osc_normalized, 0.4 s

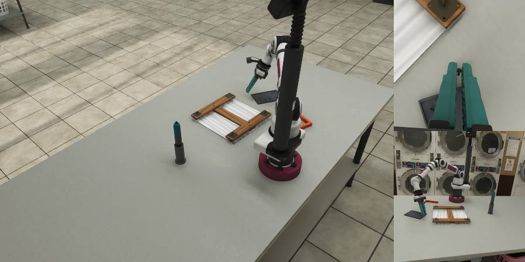R 407 -341 52, 34 28 -90, 57 -82 -4, 6. Camera -442 906 975, 55 -55 -62, -73 -68 -5

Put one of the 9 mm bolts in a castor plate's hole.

[0.215, 0.306, 0.041, 0.318, -0.483, 0.203, 1.00]
